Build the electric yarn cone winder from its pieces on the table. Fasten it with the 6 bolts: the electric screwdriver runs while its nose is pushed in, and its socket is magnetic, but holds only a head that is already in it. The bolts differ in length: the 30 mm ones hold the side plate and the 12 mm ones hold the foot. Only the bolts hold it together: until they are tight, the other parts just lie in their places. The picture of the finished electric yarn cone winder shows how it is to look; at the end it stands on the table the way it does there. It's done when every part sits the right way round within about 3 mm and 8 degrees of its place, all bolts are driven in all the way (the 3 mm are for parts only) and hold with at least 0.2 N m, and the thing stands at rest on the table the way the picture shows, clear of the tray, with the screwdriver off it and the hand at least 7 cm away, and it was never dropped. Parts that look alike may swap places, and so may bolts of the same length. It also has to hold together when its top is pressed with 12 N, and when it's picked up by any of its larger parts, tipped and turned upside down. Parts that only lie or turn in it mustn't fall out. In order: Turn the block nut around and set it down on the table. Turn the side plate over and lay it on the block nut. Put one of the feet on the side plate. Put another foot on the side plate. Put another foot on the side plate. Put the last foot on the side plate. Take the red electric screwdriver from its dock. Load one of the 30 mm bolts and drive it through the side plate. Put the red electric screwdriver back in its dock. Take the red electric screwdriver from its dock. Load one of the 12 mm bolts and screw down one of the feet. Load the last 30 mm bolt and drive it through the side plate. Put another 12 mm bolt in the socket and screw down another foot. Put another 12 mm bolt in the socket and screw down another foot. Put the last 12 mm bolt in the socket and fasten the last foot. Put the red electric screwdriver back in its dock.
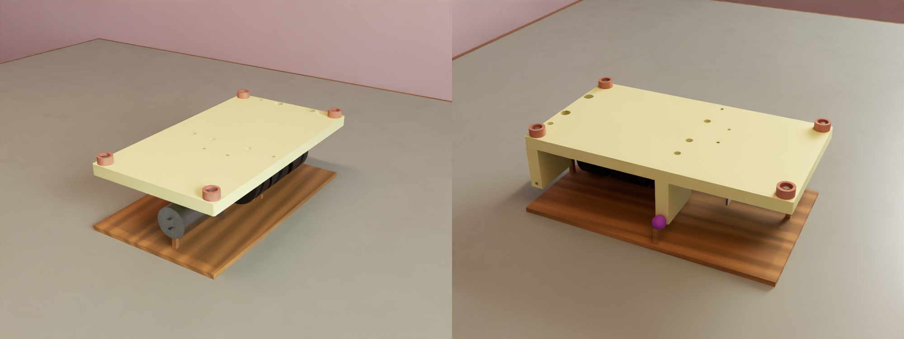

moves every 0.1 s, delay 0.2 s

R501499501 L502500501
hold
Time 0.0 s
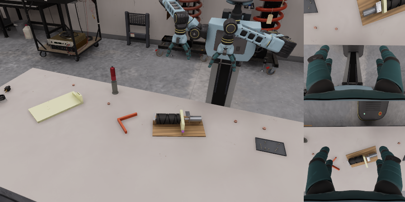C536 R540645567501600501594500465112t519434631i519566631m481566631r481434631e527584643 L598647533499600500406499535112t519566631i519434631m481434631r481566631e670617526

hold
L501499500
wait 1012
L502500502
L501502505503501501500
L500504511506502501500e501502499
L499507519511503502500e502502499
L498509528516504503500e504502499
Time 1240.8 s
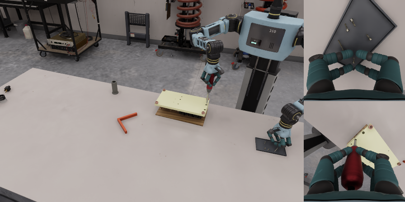C536 R582670525505600503409506458006t519488628i519510628m481510628r481489628e572628599 L668730464497600499469500595004t519510609i519490609m481490609r481510609e736646492

Ri502484491m502486493r502516491
Ri502484491m502486493r502516491
Ri502484492m502486493r502516492
Ri502484492m502486493r502516492
Ri502484492m502486493r502516492
Ri502484491m502486493r502516491
Ri502484491m502486493r502516491
Ri502484491m502486493r502516491
Ri502484491m502486493r502516491
Ri502484492m502486493r502516492
Ri502484492m502486493r502516492
Ri502484492m502486493r502516492
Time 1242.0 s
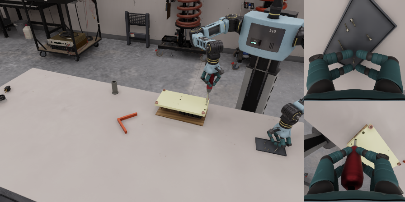C536 R582670525505600503409506458006t519488628i519510627m481510628r481489628e572628599 L668730464497600499469500595004t519510609i519490609m481490609r481510609e736646492

Ri502484491m502486493r502516491
Ri502484491m502486493r502516491
Ri502484491m502486493r502516491
Ri502484492m502486493r502516492
Ri502484491m502486493r502516492
Ri502484491m502486493r502516492
Ri502484491m502486493r502516492
Ri502484491m502486493r502516491
Ri502484491m502486493r502516491
Ri502484491m502486493r502516491
Ri502484491m502486493r502516492
Ri502484491m502486493r502516492
Ri502484491m502486493r502516492
Rt499508496i502484491m502486493r502516492
Ri502484491m502486493r502516491
Ri502484491m502486493r502516491
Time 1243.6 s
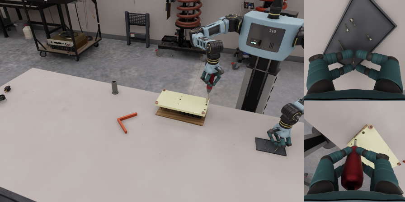C536 R582670525505600503409506458006t519488628i519510627m481510628r481489628e572628599 L668730464497600499469500595004t519510609i519490609m481490609r481510609e736646492

Ri502484492m502486493r502516492
Ri502484492m502486493r502516492
Ri502484492m502486493r502516492
Ri502484491m502486493r502516492
Ri502484491m502486493r502516492
Ri502484491m502486493r502516492
Ri502484491m502486493r502516492
Ri502484492m502486493r502516492
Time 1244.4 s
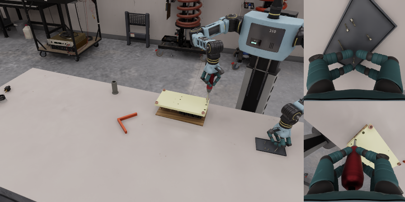C536 R582670525505600503409506458006t519488628i519510627m481510628r481489628e572628599 L668730464497600499469500595004t519510609i519490609m481490609r481510609e736646492

Ri502484492m502486493r502516492
Ri502484492m502486493r502516492
Ri502484491m502486493r502516492
Ri502484491m502486493r502516492
Ri502484491m502486493r502516492
Ri502484491m502486493r502516492
Ri502484491m502486493r502516492
Ri502484492m502486493r502516492
Ri502484492m502486493r502516492
Ri502484491m502486493r502516492
Ri502484491m502486493r502516492
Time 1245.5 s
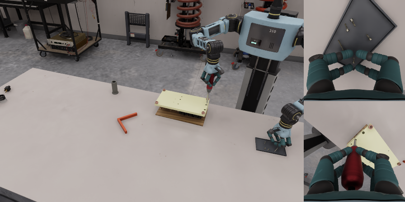C536 R582670525505600503409506458006t519488628i519510627m481510628r481489628e572628599 L668730464497600499469500595004t519510609i519490609m481490609r481510609e736646492

Ri502484491m502486493r502516492
Ri502484491m502486493r502516492
Ri502484491m502486493r502516492
Ri502484491m502486493r502516492
Ri502484491m502486493r502516492
Ri502484492m502486493r502516492
Ri502484492m502486493r502516492
Ri502484491m502486493r502516492
Ri502484491m502486493r502516492
Ri502484491m502486493r502516492
Ri502484491m502486493r502516492
Ri502484491m502486493r502516492
Ri502484491m502486493r502516492
Ri502484491m503486493r502516492
Ri502484491m503486493r502516492
Ri502484491m503486493r502516492
Ri502484491m503486493r503516492
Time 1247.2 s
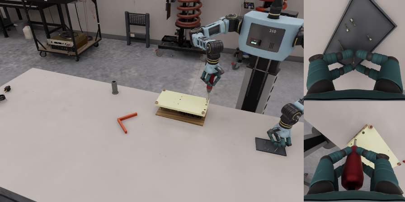C536 R582670525505600503409506458006t519488628i519510627m481510628r481489628e572628599 L668730464497600499469500595004t519510609i519490609m481490609r481510609e736646492

Ri502484491m503486493r503516492
Ri502484491m503486493r503516492
Ri502484491m503486493r503516492
Ri502484491m503486493r503516492
Ri503484491m503486493r503516492
Ri503484491m503486493r503516492
Ri503484491m503486493r503516492
Ri503484491m503486493r503516492
Ri503484491m503486493r503516492
Ri503484491m503486493r503516492
Ri503484491m503486493r503516492
Ri503484491m503486493r503516492
Ri503484491m503486493r503516492
Ri503484491m503486493r503516492
Ri503484491m503486493r503516492
Ri503484491m503486493r503516492
Ri503484491m503486493r503516492
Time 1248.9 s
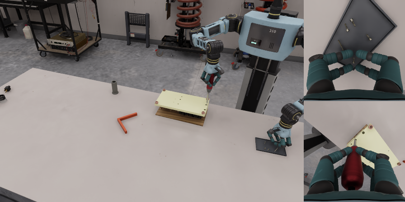C536 R582670525505600503409506458006t519488628i519510627m481510628r481489628e572628599 L668730464497600499469500595004t519510609i519490609m481490609r481510609e736646492

Ri503484491m503486493r503516492
Ri503484491m503486493r503516492
Ri503484491m503486493r503516492
Ri503484491m503486493r503516492
Ri503484491m503486493r503516492
Ri503484491m503486493r503516492
Ri503484491m503486493r503516492
Ri503484491m503486493r503516492
Ri503484491m503486493r503516492
Ri503484491m503486493r503516492
Ri503484491m503486493r503516492
Ri503484491m503486493r503516492
Ri503484491m503486493r503516492
Ri503484491m503486493r503516492
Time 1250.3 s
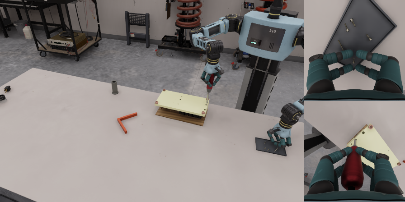C536 R582670525505600503409506458006t519488628i519510627m481510628r481489628e572628599 L668730464497600499469500595004t519510609i519490609m481490609r481510609e736646492

Ri503484491m503486493r503516492
Ri503484491m503486493r503516492
Ri503484491m503486493r503516492
Ri503484491m503486493r503516492
Ri503484491m503486493r503516492
Ri503484491m503486493r503516492
Ri503484491m503486493r503516492
Ri503484491m503486493r503516492
Ri503484491m503486493r503516492
Ri503484491m503486493r503516492
Ri503484491m503486493r503516492
Ri503484491m503486493r503516492
Ri503484491m503486493r503516492
Ri503484491m503486493r503516492
Ri503484491m503486493r503516492
Ri503484491m503486493r503516492
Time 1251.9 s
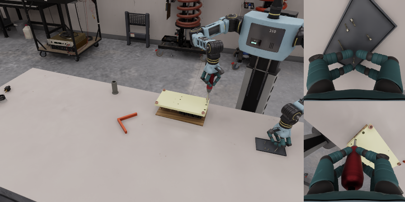C536 R582670525505600503409506458006t519488628i519510627m481510628r481489628e572628599 L668730464497600499469500595004t519510609i519490609m481490609r481510609e736646492

Ri503484491m503486493r503516492
Ri503484491m503486493r503516492
Rt499507497i503484491m503486493r503516492
Ri503484491m503486493r503516492
Ri503484491m503486493r503516492
Ri503484491m503486493r503516492
Ri503484492m503486493r503516492
Ri503484492m503486493r503516492
Ri503484492m503486493r503516492
Ri503484491m503486493r503516492
Ri503484491m503486493r503516492
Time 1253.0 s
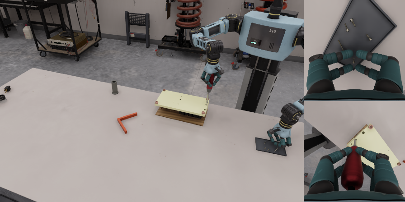C536 R582670525505600503409506458006t519488628i519510627m481510628r481489628e572628599 L668730464497600499469500595004t519510609i519490609m481490609r481510609e736646492

Ri503484491m503486493r503516492
Ri503484491m503486493r503516492
Ri503484491m503486493r503516492
Ri503484492m503486493r503516492
Ri503484492m503486493r503516492
Ri503484492m503486493r503516492
Ri503484491m503486493r503516492
Ri503484491m503486493r503516492
Ri503484491m503486493r503516492
Ri503484491m503486493r503516492
Ri503484492m503486493r503516492
Ri503484492m503486493r503516492
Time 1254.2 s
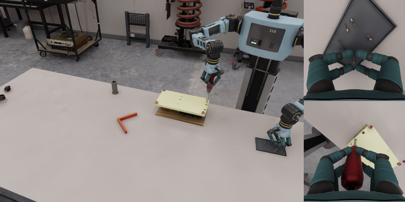C536 R582670525505600503409506458006t519488628i519510627m481510628r481489628e572628599 L668730464497600499469500595004t519510609i519490609m481490609r481510609e736646492

Ri503484492m503486493r503516492
Ri503484491m503486493r503516492
Ri503484491m503486493r503516492
Ri503484491m503486493r503516492
Ri503484491m503486493r503516492
Ri503484492m503486493r503516492
Ri503484492m503486493r503516492
Ri503484492m503486493r503516492
Ri503484491m503486493r503516492
Ri503484491m503486493r503516492
Ri503484491m503486493r503516492
Ri503484491m503486493r503516492
Ri503484492m503486493r503516492
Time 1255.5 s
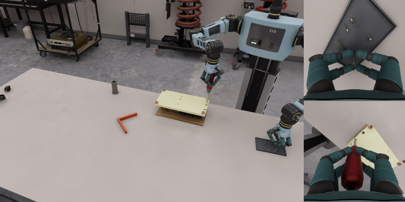C536 R582670525505600503409506458006t519488628i519510627m481510628r481489628e572628599 L668730464497600499469500595004t519510609i519490609m481490609r481510609e736646492

Ri503484492m503486493r503516492
Ri503484492m503486493r503516492
Ri503484491m503486493r503516492
Ri503484491m503486493r503516492
Ri503484491m503486493r503516492
Ri503484491m503486493r503516492
Ri503484492m503486493r503516492
Ri503484492m503486493r503516492
Ri503484492m503486493r503516492
Ri503484491m503486493r503516492
Ri503484491m503486493r503516492
Ri503484491m503486493r503516492
Ri503484491m503486493r503516492
Ri503484492m503486493r503516492
Ri503484492m503486493r503516492
Ri503484492m503486493r503516492
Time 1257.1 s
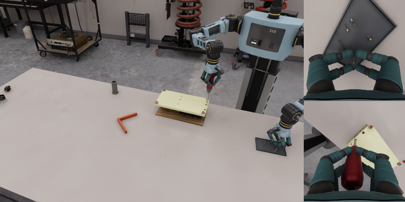C536 R582670525505600503409506458006t519488628i519510627m481510628r481489628e572628599 L668730464497600499469500595004t519510609i519490609m481490609r481510609e736646492

Ri503484491m503486493r503516492
Ri503484491m503486493r503516492
Ri503484491m503486493r503516492
Ri503484492m503486493r503516492
Ri503484492m503486493r503516492
Ri503484492m503486493r503516492
Ri503484491m503486493r503516492
Ri503484491m503486493r503516492
Ri503484491m503486493r503516492
Ri503484491m503486492r503516492
Ri503484492m503486493r503516492
Ri503484492m503486493r503516492
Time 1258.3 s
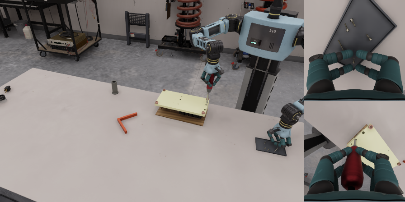C536 R582670525505600503409506458006t519488628i519510627m481510628r481489628e572628599 L668730464497600499469500595004t519510609i519490609m481490609r481510609e736646492

Ri503484491m503486493r503516492
Ri503484491m503486493r503516492
Ri503484491m503486493r503516492
Ri503484492m503486493r503516492
Ri503484492m503486493r503516492
Ri503484492m503486493r503516492
Ri503484491m503486493r503516492
Ri503484491m503486493r503516492
